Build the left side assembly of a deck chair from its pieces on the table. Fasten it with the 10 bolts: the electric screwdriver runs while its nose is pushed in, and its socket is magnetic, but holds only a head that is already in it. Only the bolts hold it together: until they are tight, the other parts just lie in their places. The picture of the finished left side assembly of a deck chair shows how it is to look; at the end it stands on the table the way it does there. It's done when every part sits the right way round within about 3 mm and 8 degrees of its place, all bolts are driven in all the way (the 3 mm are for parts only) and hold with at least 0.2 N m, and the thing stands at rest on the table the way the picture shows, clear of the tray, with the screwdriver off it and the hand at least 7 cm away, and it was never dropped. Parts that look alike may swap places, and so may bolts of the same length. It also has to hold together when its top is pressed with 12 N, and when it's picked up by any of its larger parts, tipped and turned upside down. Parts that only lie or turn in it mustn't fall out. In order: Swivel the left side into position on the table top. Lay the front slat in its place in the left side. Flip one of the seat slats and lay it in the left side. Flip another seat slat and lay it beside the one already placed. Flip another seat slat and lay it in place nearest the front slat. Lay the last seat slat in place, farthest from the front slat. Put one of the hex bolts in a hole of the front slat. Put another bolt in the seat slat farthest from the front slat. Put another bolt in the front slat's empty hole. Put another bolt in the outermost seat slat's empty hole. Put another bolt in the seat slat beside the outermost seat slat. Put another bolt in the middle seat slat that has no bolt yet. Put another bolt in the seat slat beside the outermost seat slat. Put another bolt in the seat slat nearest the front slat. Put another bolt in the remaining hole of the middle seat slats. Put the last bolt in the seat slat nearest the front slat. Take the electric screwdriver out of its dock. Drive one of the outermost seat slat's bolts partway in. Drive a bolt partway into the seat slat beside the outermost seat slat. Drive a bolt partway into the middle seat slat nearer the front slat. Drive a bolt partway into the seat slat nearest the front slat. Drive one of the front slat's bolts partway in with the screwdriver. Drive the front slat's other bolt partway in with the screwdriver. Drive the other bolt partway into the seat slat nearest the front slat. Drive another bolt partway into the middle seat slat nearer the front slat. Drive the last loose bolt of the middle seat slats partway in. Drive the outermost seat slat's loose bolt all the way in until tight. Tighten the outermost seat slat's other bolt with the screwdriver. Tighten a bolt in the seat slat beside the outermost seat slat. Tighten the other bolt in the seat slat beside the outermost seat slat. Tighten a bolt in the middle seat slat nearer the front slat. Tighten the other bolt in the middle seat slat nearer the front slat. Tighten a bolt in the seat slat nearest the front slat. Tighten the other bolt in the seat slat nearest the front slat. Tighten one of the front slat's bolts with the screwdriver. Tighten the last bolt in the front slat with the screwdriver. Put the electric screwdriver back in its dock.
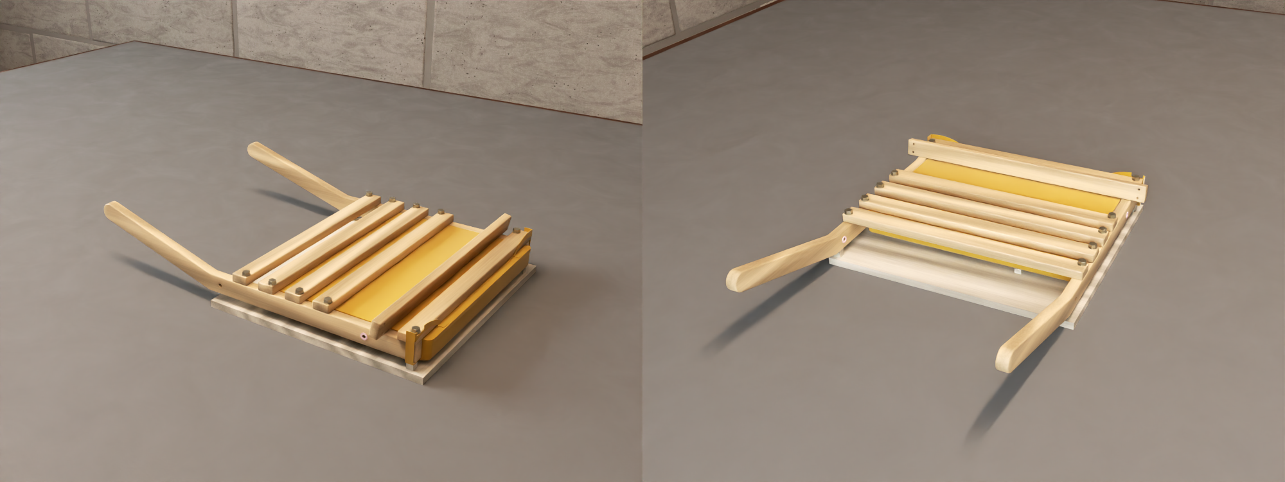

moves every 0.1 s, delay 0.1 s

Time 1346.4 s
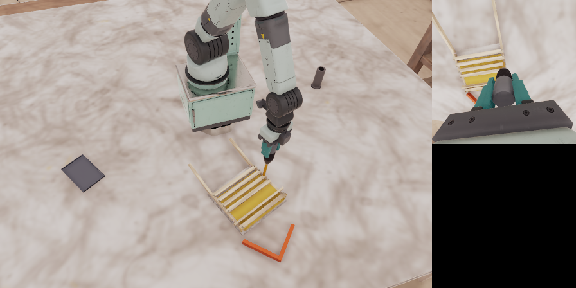C552 R544706401496600505577500564036e521580437

R507500489507500505500
R506500491505500505500
R506500492505500505500
R507501492505500506500
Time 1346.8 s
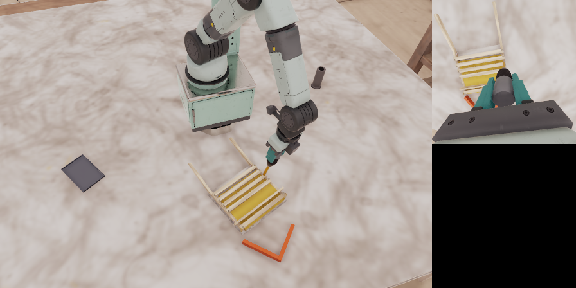C552 R548706397488598516577499563036e526586431

R506502492505500505500
R506502492505500505500
R506503492506500505500
R506503492506500505500
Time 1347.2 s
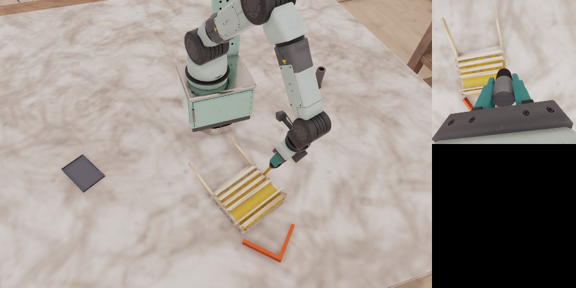C552 R550707394480595525577499563036e531592426

R504502494504500504500
hold
R500496500499500499500
R499491502498500498500
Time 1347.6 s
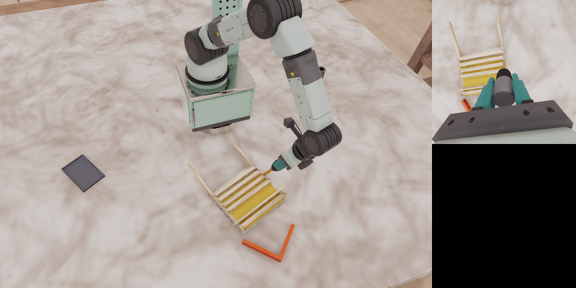C552 R552708391475592531577500563036e534598422

R499488503495500496500
R498488505491500492500
R496490506488500490500
R495492506487501490500
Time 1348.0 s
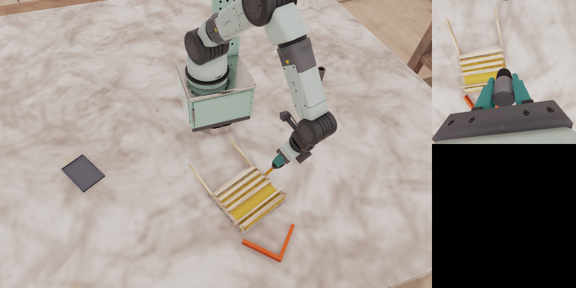C552 R552704393482596523577499563036e530591427

R495493507488501491500
R495495507489500491500
R496496504492500493500
hold
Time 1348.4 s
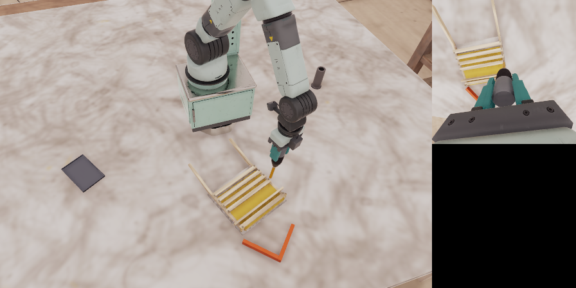C552 R549702395497600504578500563036e522581437

hold
hold
R500499501
hold
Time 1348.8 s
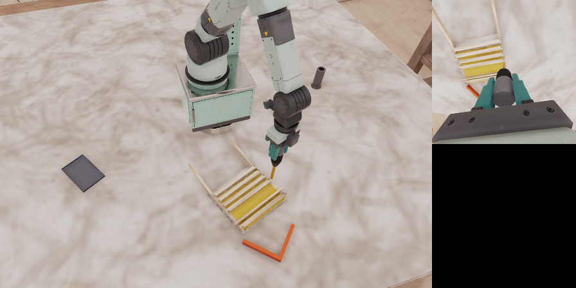C552 R549701396500600501578499563036e520579438

R500499500
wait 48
R498502502
R496505505
R496507505
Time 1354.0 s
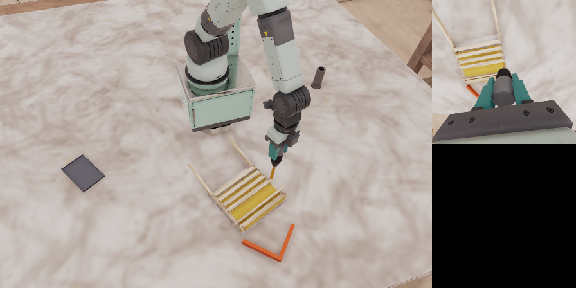C552 R549702396500600501578499563036e520579438

R498506504
R499505502
R499503501
R499502500
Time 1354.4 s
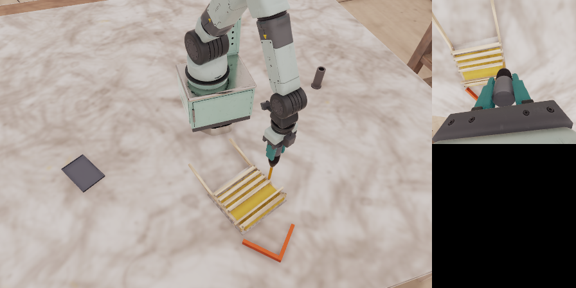C552 R547705398500600501578499563036e521580437

R500501500
R501504501
R502507501
R501503501
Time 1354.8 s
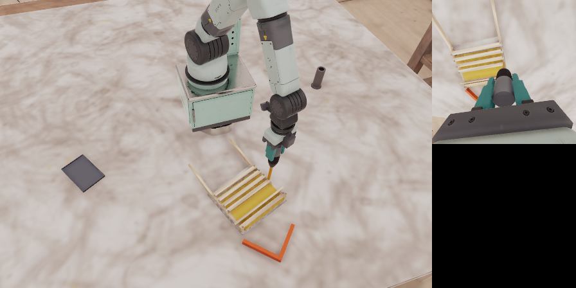C552 R547706398499600501578500563036e522581436

R499498500
R498498500
R499499500
R500499500500500500500
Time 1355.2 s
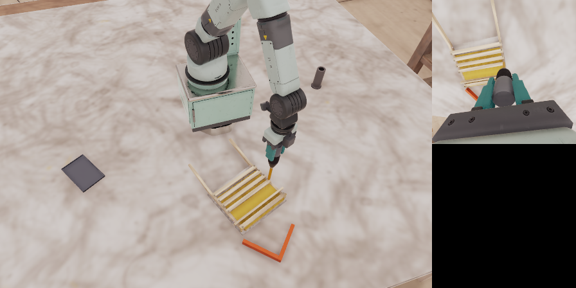C552 R547706398500600501578500563036e521580437

hold
hold
hold
hold
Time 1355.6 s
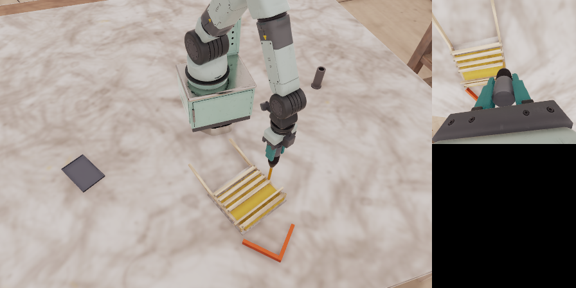C552 R547705398500600501578500563036e521580437

hold
hold
hold
hold
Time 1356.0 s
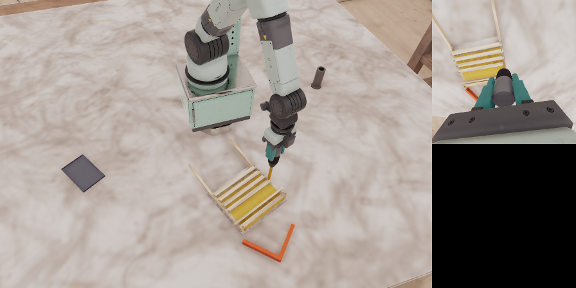C552 R547705398500600501578500563036e521580437

hold
hold
R500500500
R500502501
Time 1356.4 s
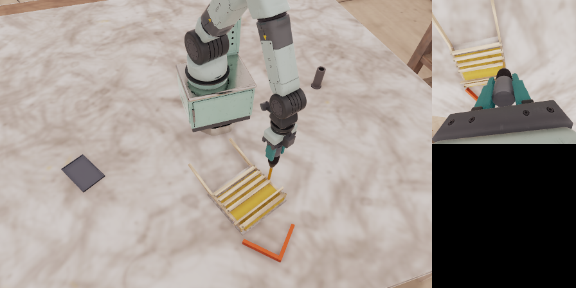C552 R547705398500600501578500563036e521580437

R501505501
R501505501
R500501500
R498498499
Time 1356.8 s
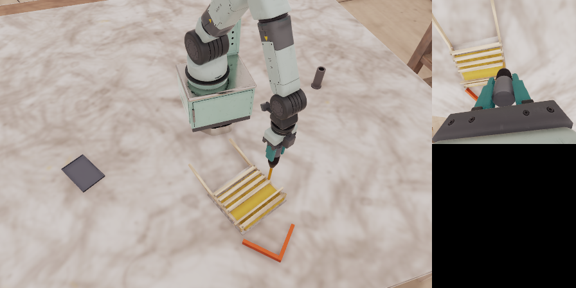C552 R548706398499600500578500563036e522581437

R498499500
hold
R500499500
hold
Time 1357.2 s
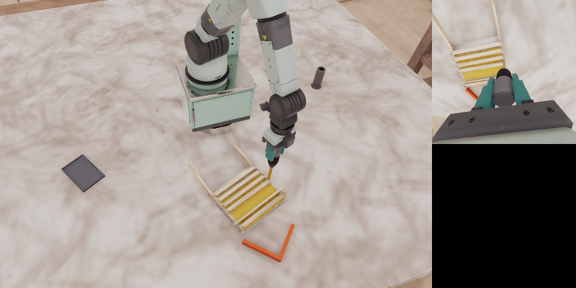C552 R547706398500600501578500563036e521580437

hold
hold
hold
hold
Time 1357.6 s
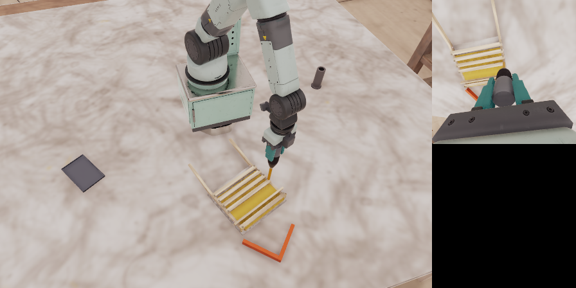C552 R547706398500600501578500563036e521580437

hold
hold
hold
hold
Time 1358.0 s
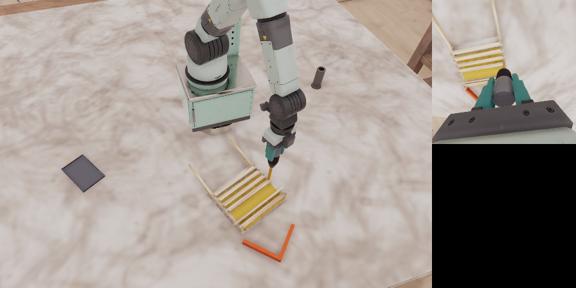C552 R547706398500600501578500563036e521580437

R500500500
R500501501
R501505501
R501506502
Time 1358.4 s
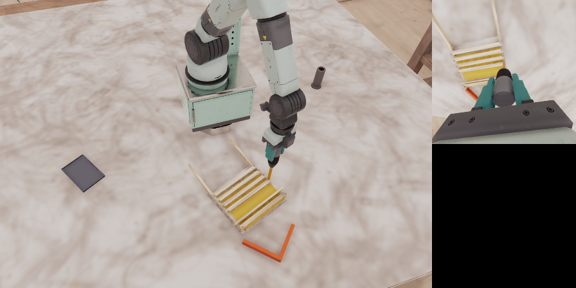C552 R547706398500600501578500563036e521581436

R500501501
R499497501
R499498500
R500497500
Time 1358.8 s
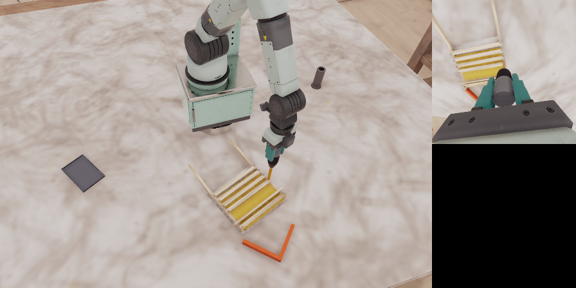C552 R547706398500600501578500563036e521580437

hold
hold
hold
hold
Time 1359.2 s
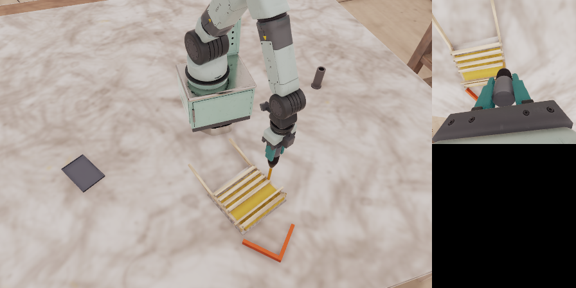C552 R547706398500600501578500563036e521580437

hold
hold
hold
hold
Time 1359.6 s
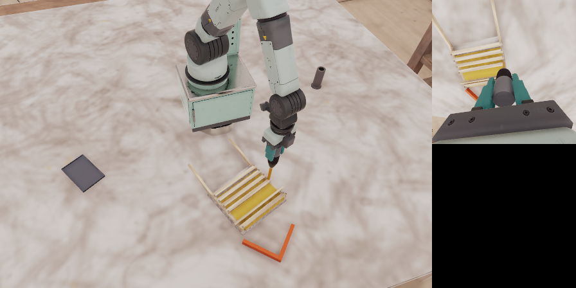C552 R547706398500600501578500563036e521580437

hold
hold
R501499501
R501500501
R502503502
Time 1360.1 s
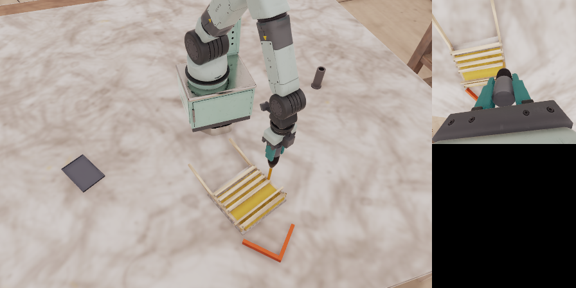C552 R547706398500600501578500563036e521580437

R503506503
R502503502
R499497501
R498497500
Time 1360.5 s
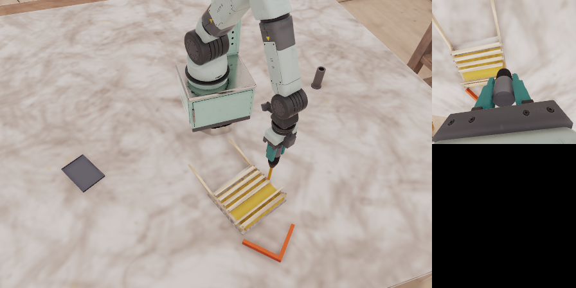C552 R548707398498600500578502563036e523581437

R499499500
R502502501
R503506502
R502503502
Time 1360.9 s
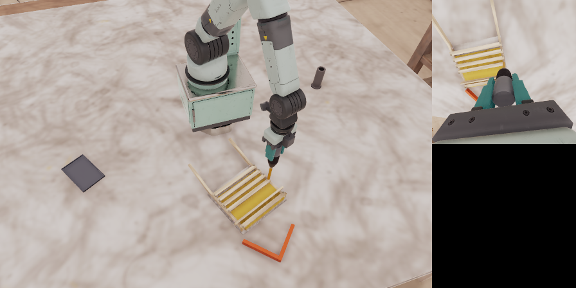C552 R547706398499600501578500563036e522581437

R500497500
R499497499
hold
R501502501
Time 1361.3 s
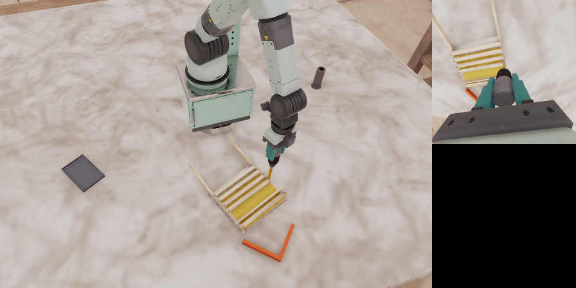C552 R547706398499600501578500563036e521581437

R503506502
R502503502
R500496500
R500496500
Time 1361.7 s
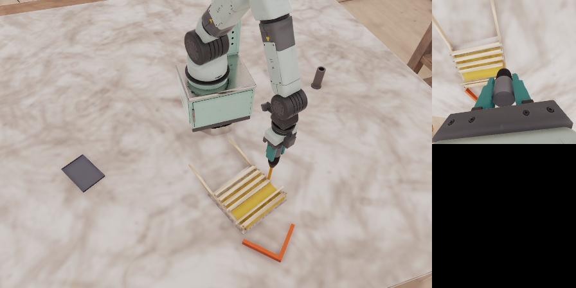C552 R548707399498600500578501563036e523581437

hold
R501502501
R502506502
R502503501
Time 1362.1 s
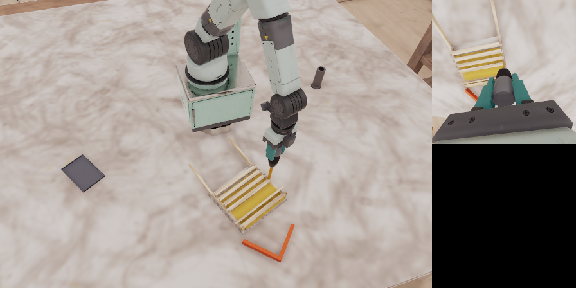C552 R548707399499600500578501563036e523581437

R500497500
R499496499
hold
R501502501
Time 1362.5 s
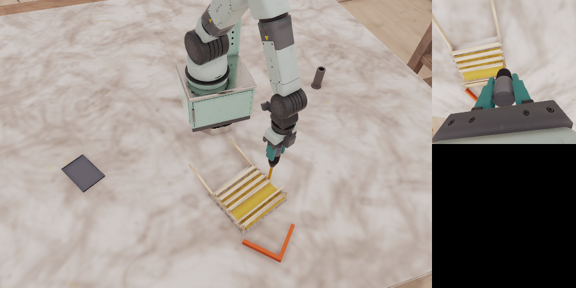C552 R548706398499600501578500563036e522581437

R503506502
R501503501
R499496499
R498496499
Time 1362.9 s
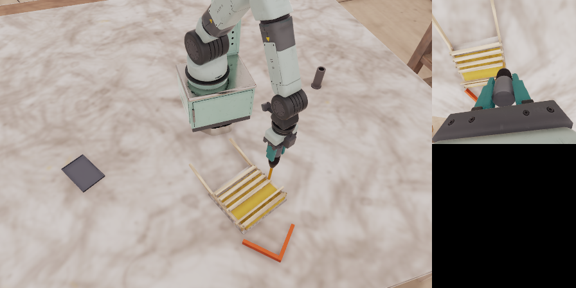C552 R548707399499600501578501563036e523581437

R499499499
R501502500
R502506502
R501503502
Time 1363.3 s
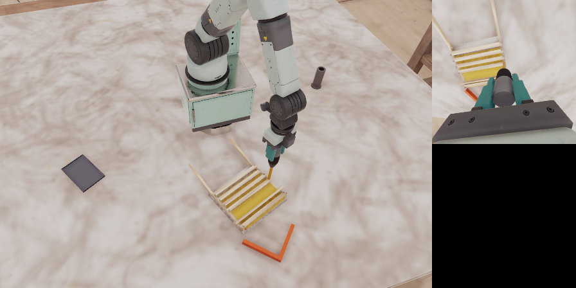C552 R548707398499600501578500563036e522581436

R499497500
R499496500
hold
R501502500
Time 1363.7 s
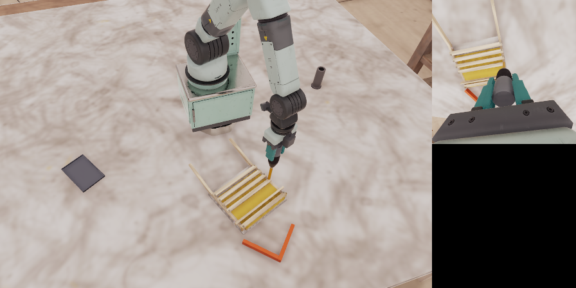C552 R547706399500600501578500563036e521581436

R502505501
R500502500
R498497499
R497496498
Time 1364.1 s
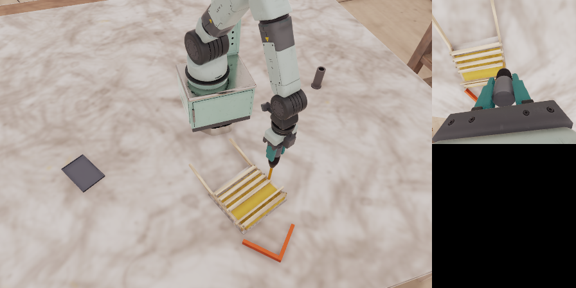C552 R548707398499600501578500563036e521581436

hold
hold
hold
hold
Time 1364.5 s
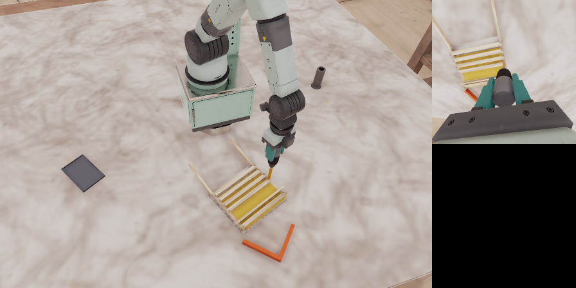C552 R547706398500600502578499563036e521581436

hold
hold
hold
hold
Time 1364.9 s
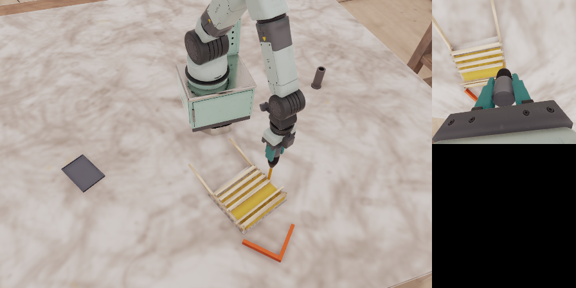C552 R547706398500600502578499563036e521581436

R501499501
R502500502
R504504502
R503507502
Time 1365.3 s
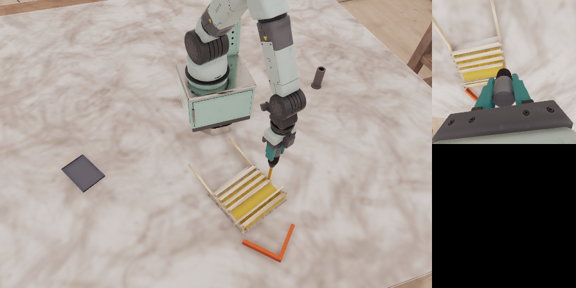C552 R547706398499600501578500563036e522581437

R501502501
R500497500
R500498500
R500501500
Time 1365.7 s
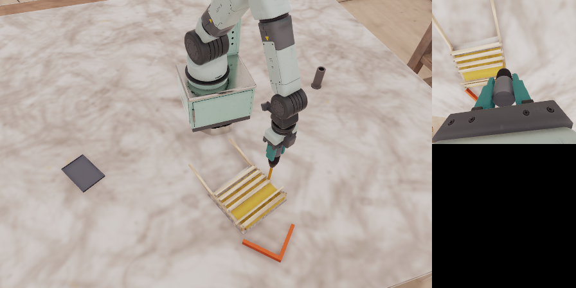C552 R548706398499600501578500563036e522581437

R502505502
R502506502
R500501501
R498497500
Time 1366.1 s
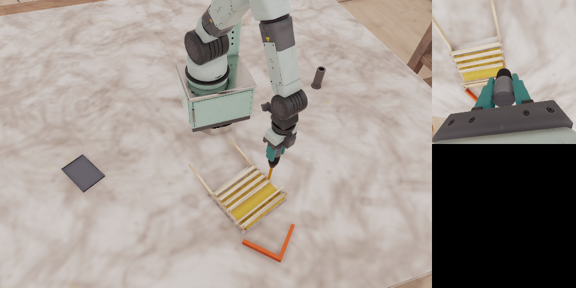C552 R548707399498600500578501563036e523581436

R499498500
hold
R500499500
hold
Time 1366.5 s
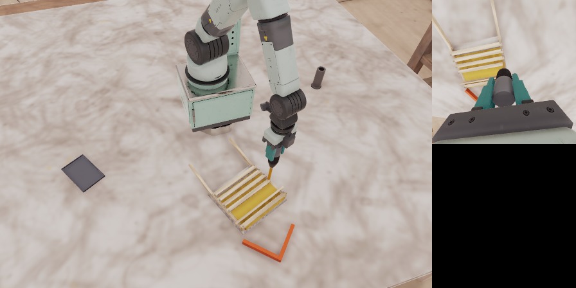C552 R547706398499600501578500563036e521581436

hold
hold
hold
hold
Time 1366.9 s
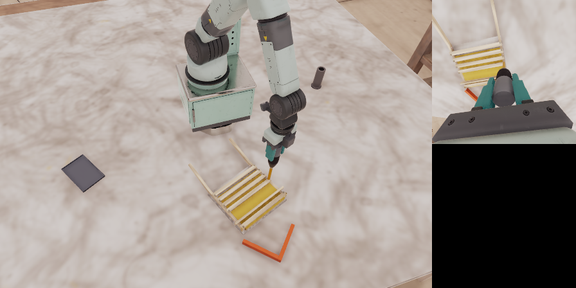C552 R547706398500600501578500563036e521581436

R501499501
R502500501
R502504502
R503507502
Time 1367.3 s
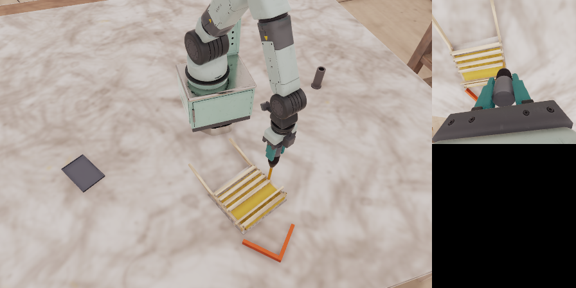C552 R548706399499600501578500563036e522581437

R501502501
R498496499
R498497499
hold
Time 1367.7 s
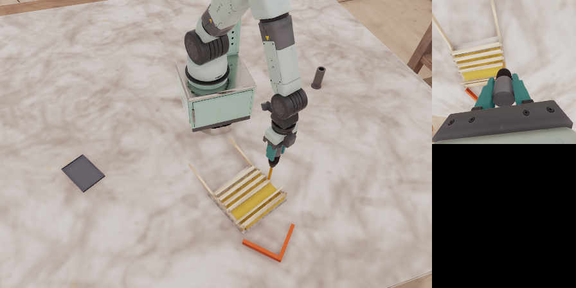C552 R547706398499600501578500563036e521581436

hold
hold
hold
hold
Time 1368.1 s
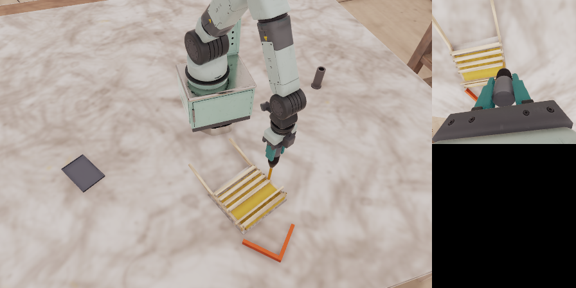C552 R547706398499600501578500563036e521581436

hold
hold
hold
R501499501
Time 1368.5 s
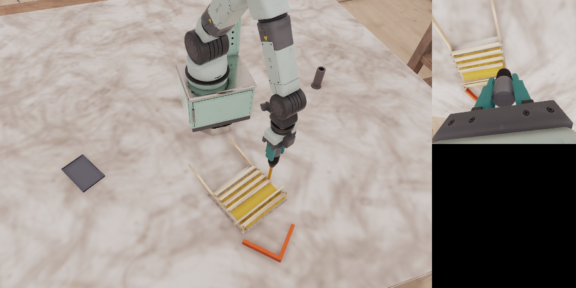C552 R547706398499600501578500563036e521581436

R502502501
R504506502
R502504501
R499498500
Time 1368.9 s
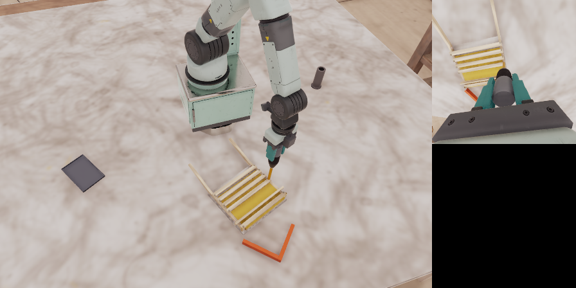C552 R548707399498600500578501563036e523581437

R498496499
hold
hold
hold
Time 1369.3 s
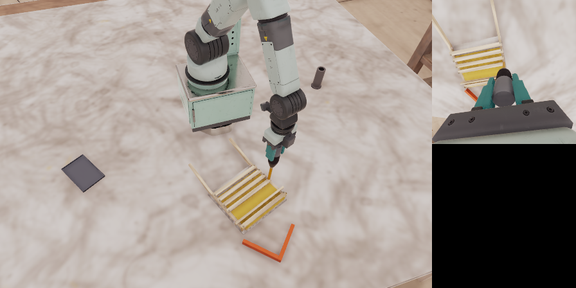C552 R547706398499600501578500563036e521581436

hold
hold
hold
hold
